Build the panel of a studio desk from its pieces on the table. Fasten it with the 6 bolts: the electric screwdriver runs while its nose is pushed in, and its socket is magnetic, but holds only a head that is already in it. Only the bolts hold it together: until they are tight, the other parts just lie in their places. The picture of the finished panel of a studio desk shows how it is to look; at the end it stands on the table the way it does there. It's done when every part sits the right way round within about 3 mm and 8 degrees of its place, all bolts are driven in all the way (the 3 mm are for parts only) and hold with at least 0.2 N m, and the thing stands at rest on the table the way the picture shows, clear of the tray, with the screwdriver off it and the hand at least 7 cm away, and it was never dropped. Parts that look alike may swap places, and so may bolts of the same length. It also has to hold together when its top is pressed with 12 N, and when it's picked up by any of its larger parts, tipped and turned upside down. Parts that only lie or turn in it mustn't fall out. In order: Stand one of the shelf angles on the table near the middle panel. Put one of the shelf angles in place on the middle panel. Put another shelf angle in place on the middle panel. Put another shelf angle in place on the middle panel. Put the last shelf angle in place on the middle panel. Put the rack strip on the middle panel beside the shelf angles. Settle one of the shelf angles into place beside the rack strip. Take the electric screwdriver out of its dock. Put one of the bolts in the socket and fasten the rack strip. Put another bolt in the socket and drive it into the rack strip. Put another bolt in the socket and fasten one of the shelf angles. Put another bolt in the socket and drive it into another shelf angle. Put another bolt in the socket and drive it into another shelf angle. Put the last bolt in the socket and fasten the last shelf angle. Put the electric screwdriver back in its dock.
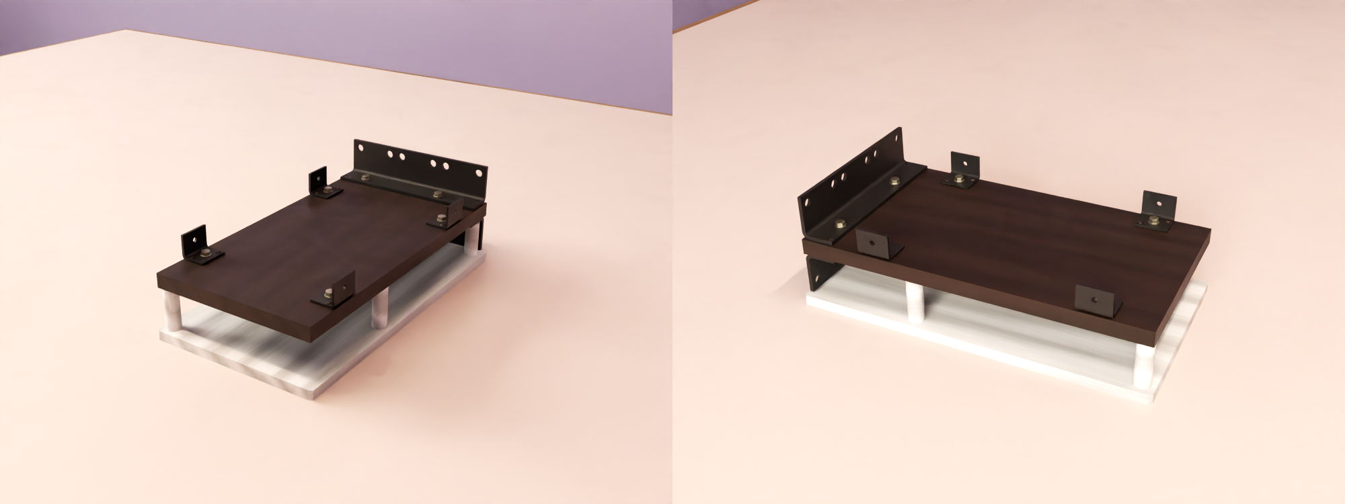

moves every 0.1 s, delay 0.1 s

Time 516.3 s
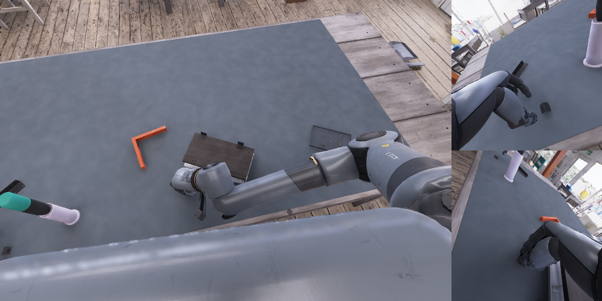C563 R468666298499600498408499538000t517538624i524554625m506553625r487540567e578595296 L327659254518598500528495404021t517480624i526428625m506456575r487460567e401590192

Rt501511495i500495497m500496496r500500497
Rt502516493i499493496m500494495
Rt502515494m500494497r500500497
Rm500493497r500500497
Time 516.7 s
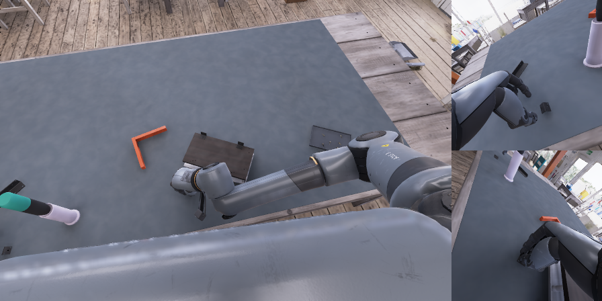C563 R468666298499600498408500538000t517540623i524554624m506553624r487540564e578595296 L327659254518598500528495404021t517480624i526428625m506456575r487460567e401590192

Rr500500497
Rr500500497
Rr500500497
Rm500494497
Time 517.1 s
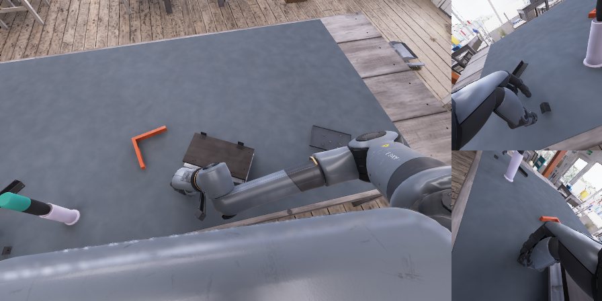C563 R468666298499600498408500538000t517540623i524554624m506553624r487540560e578595296 L327659254518598500528495404021t517480624i526428625m506456575r487460567e401590192

Rr500501498
Ri499492497r500501498
hold
Rr500501499
hold
Rr500501499
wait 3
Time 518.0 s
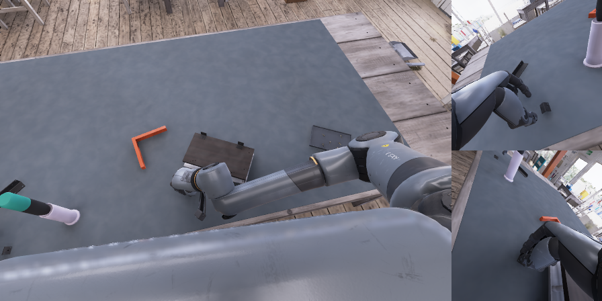C563 R468666298499600498408499538000t517540623i524554624m506553624r486542556e578595296 L327659253518598500528495404021t517480624i526428625m506456575r487460567e401590192

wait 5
R500497500
R500488500
R502478503500497500500
R506472513500490499500
R510470522500482499500
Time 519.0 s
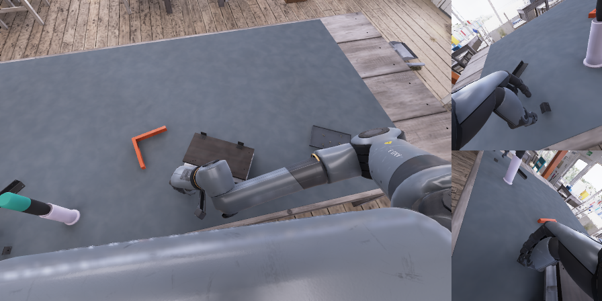C563 R469660299499600498406499534000t517540623i524554624m506553624r486542556e580589301 L327660254518598500528495404021t517480624i526428625m506456575r487460567e401590192

R513470528499476500500
R515471529499473500500e499425538
R515474526499474500500
R515478521499476500500
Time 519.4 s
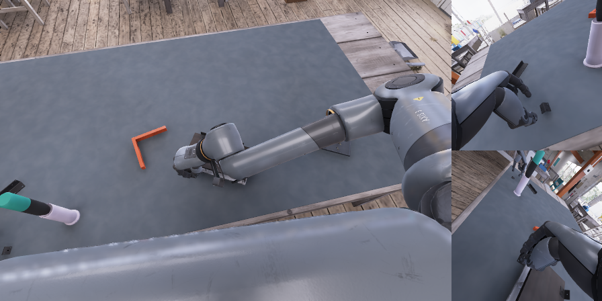C563 R475647310500600499400500499000t517540623i524554624m506553624r486542556e580560315 L326659253518598500528495404021t517480624i526428625m506456575r487460567e400590191

R513483516499481500500
R510489512500487499500
R508494508500490499500e469454506
R507496506500491499500
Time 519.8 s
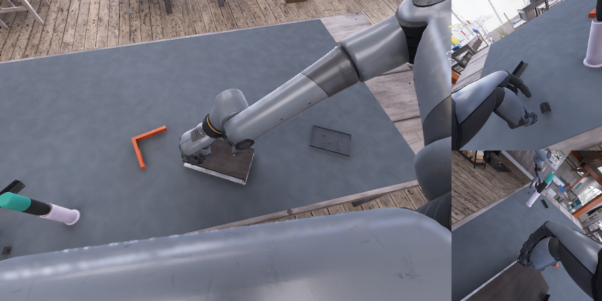C563 R480641316500600498404500473000t517540623i524554624m506553624r486542556e568534321 L327660253518598500528495404021t517480624i526428625m506456575r487460567e401589192

R507496504500490500500
R508496502500490500500
R512495503500487499500
R517494504500479499500m500494498
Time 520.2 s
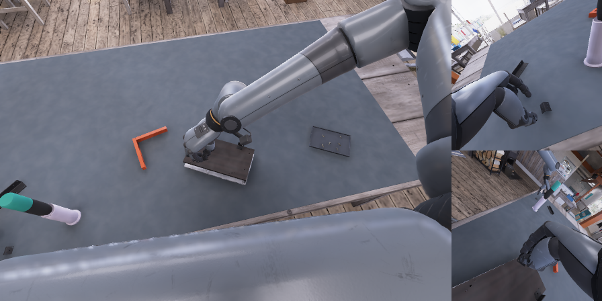C563 R484640318500600499409500459000t517540623i524554624m506553624r486542556e573538320 L327661254518598500528495404021t517480624i526428625m506456575r487460567e401590192

R521495501500473500500
R523500496499471500500
R524506490499470499500m500494497
R526511485500470499500t501514495
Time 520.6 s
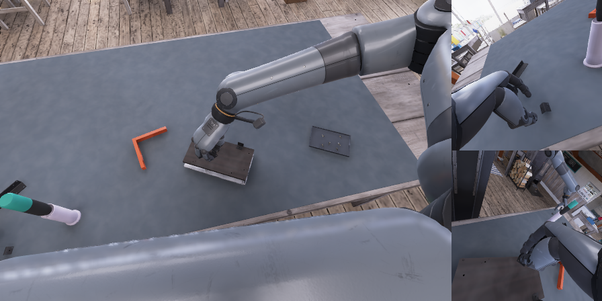C563 R492639319500600499428500431000t517540623i524554624m506553624r486542556e579545318 L327661253518598500528495404021t517480624i526428625m506456575r487460567e401590192

R525515482500472499500e498507501
R523518482500474499500
R518519486500480499500
R509519493500490500500t502514495
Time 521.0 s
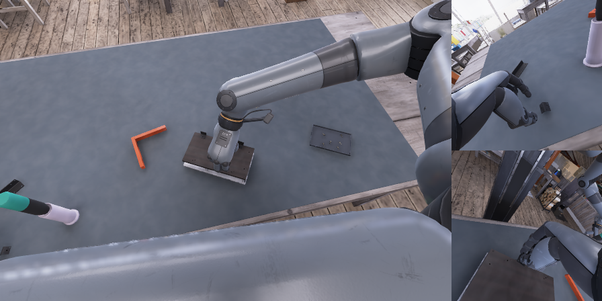C563 R503644311501600500466500406000t517540623i524554624m506553624r486542556e578548318 L327658253518598500528495404021t517480624i526428625m506456575r487460567e401589191

R504516498500497500500
R501507500
hold
hold
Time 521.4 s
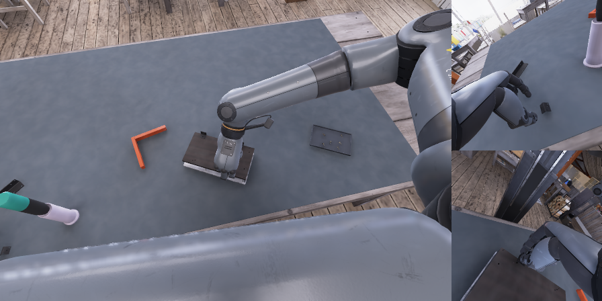C563 R505649310501600500471500404000t517540623i524554624m506553624r486542556e577551318 L327658253518598500528495404021t517480624i526428625m506456575r487460567e401589191

R500500500
hold
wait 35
R501502500500499500500
R502508500500496500500
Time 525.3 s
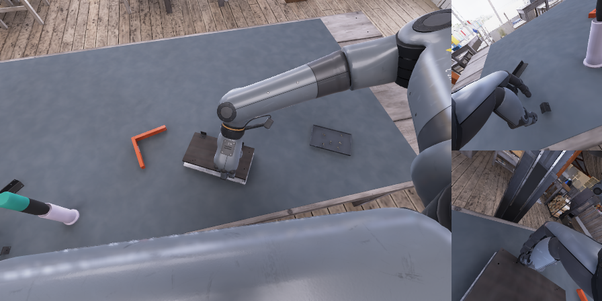C563 R505649310501600500471500404000t517540623i524554624m506553624r486542556e577551318 L327658253518598500528495404021t517480624i526428625m506456575r487460567e401589191

R503511500500495500500
hold
hold
hold
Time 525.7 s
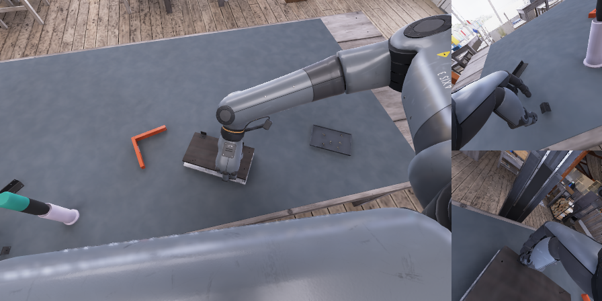C563 R506652310501600500476500403000t517540623i524554624m506553624r486542556e576553318 L327658253518598500528495404021t517480624i526428625m506456575r487460567e401589191

hold
R500500500
R500501500
R500502500
R500502500
R500502500
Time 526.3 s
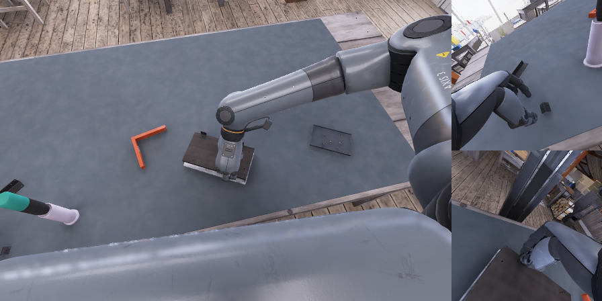C563 R506653310501600500476500403000t517540623i524554624m506553624r486542556e576553318 L327658253518598500528495404021t517480624i526428625m506456575r487460567e401589191

R500502500
R500502500
R501503500
R500500500
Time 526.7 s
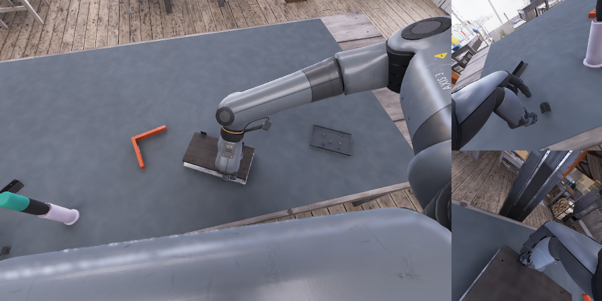C563 R505653311501600500476500403000t517540623i524554624m506553624r486542556e576554318 L327659254518598500528495404021t517480624i526428625m506456575r487460567e401589191

hold
hold
hold
hold
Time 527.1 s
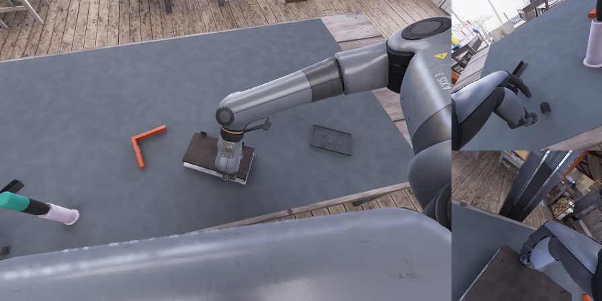C563 R505653310501600500476500403000t517540623i524554624m506553624r486542556e576554318 L327658254518598500528495404021t517480624i526428625m506456575r487460567e401589191

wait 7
Rm500493496
hold
hold
Rm500494497
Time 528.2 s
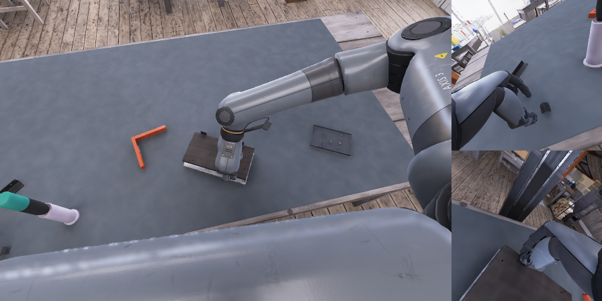C563 R505653310501600500476500403000t517540623i524554624m506552624r486542556e576554318 L327658254518598500528495404021t517480624i526428625m506456575r487460567e401589191

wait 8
R501501499
hold
R501501499
R501502498
hold
R501501499
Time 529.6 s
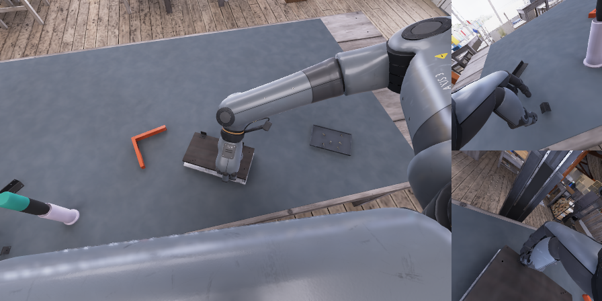C563 R506654310501600500476500403000t516540623i524553624m506553624r486542556e576554318 L327659254518598500528495404021t517480624i526428625m506456575r487460567e401589191

R501501498
hold
R501501500
R500501501t503514495
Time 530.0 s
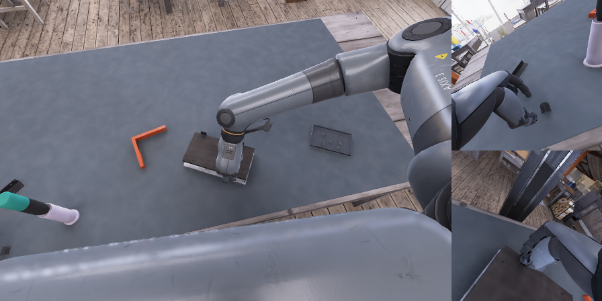C563 R506654310501600500476500403000t516540623i524553624m506552624r486542556e576554318 L327659253518598500528495404021t517480624i526428625m506456575r487460567e401589191

hold
hold
R501502500
hold
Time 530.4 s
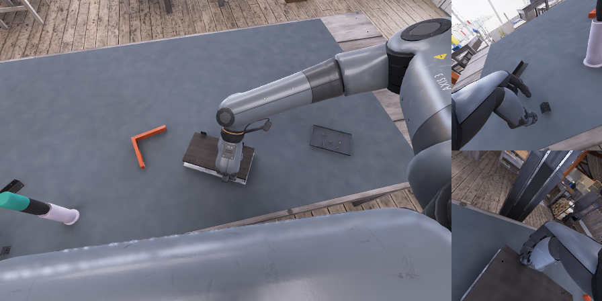C563 R506654310501600500476500403000t517540623i524553624m506552624r486542556e576554318 L327659254518598500528495404021t517480624i526428625m506456575r487460567e401589191

hold
hold
hold
hold
Rt502514495
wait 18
R501501500
Rt502511496i500494498m500496498
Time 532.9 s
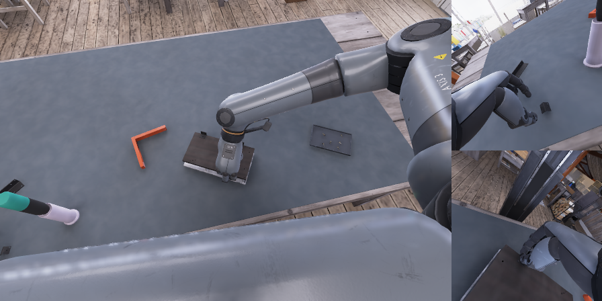C563 R506654310501600500476500403000t517540623i524553624m506552624r486542556e576554318 L327659254518598500528495404021t517480624i526428625m506456575r487460567e401589191

Rt501504499i500498499m500498499
Rt500499500i500501500m500501500
Rt500499500i500501500m500501500
Rt500498500i500502500m500502500
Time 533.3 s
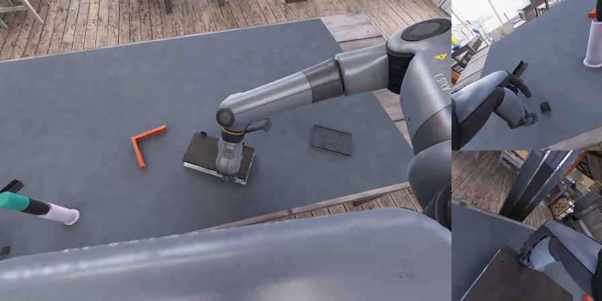C563 R506654310501600500476500403000t516538623i524555624m506554624r486542556e576554318 L327659254518598500528495404021t517480624i526428625m506456575r487460567e401589191

Rt500497500i500502500m500502500
Rt500496500i500504500m500504500
Rt500495500m500503500
Rt501495500i500502500
hold
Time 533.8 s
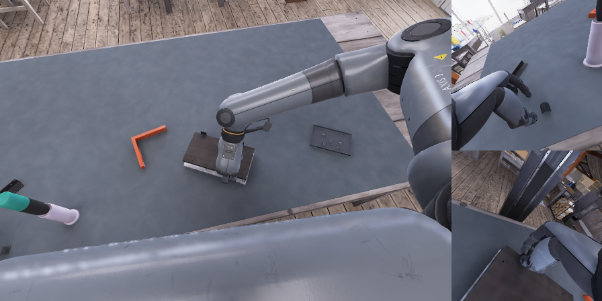C563 R506654310501600500476500403006t516536623i525559624m506558624r486542556e576554318 L327659254518598500528495404021t517480624i526428625m506456575r487460567e401589191

R500499501t501496501
R499491500
R497483500t500500501m500501500r500499502
R491481499t500502500i500501500m500502500r500499505
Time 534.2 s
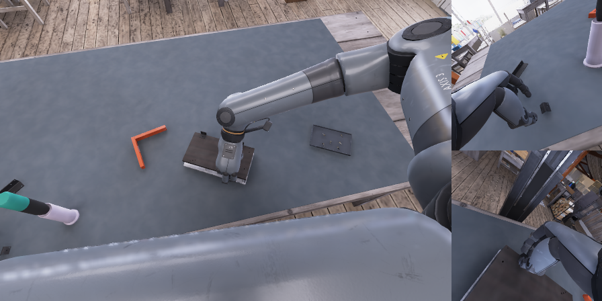C563 R505651310501600500476500403010t517532623i525559624m506558624r486542556e577552318 L327658253518598500528495404021t517480624i526428625m506456575r487460567e401589191

R485482499r500500506
R483484500r500499506
R484487500r500499505
R491493500r500499504
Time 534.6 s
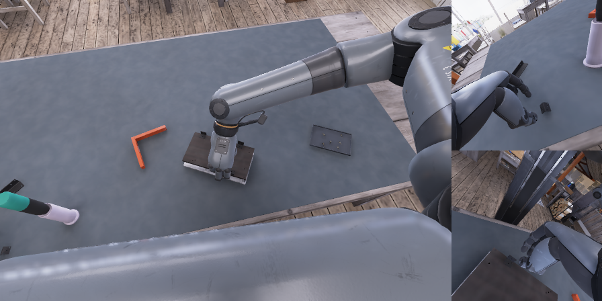C563 R499644310501600500476500403010t517533623i525560624m506560624r487541563e574550319 L327659254518598500528495404021t517480624i526428625m506456575r487460567e401589191

hold
hold
hold
R500500500
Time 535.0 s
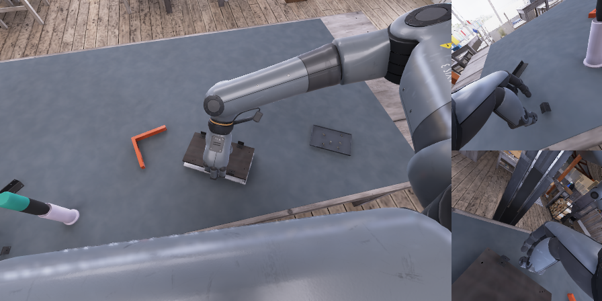C563 R498643310501600500476500403010t517533623i525560624m506560624r487541566e573550320 L326658254518598500528495404021t517480624i526428625m506456575r487460567e401589191

hold
hold
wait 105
L502501500501500494500
L505504500502499487500
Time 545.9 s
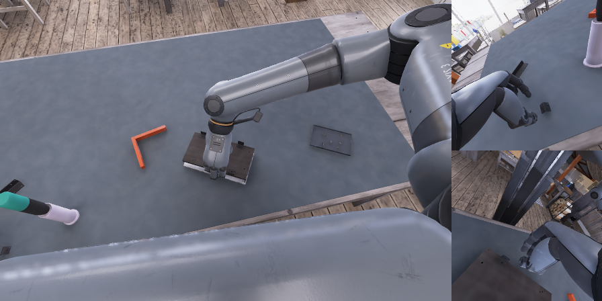C563 R498643310501600500476500403010t517533623i525560624m506560624r487541566e573550320 L327659253520598500528495404021t517480624i526428625m506456575r487460567e400589192

L506505500502499483500
L507505499502499481500
L507506499502499481500
L507509499502499482500
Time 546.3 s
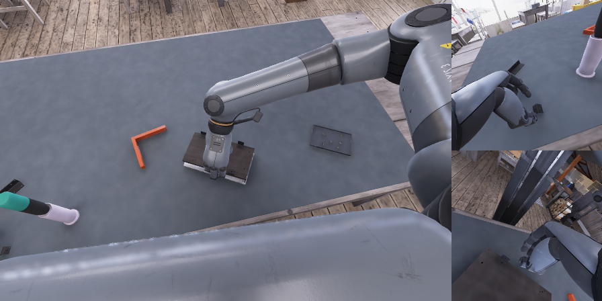C563 R498643310501600500476500403010t517533623i525560624m506560624r487541566e574550320 L330661253544590504527491404021t517480624i526428625m506456575r487460567e394589201

L505511499501499487500
L502513500
L500511500500500499500
hold
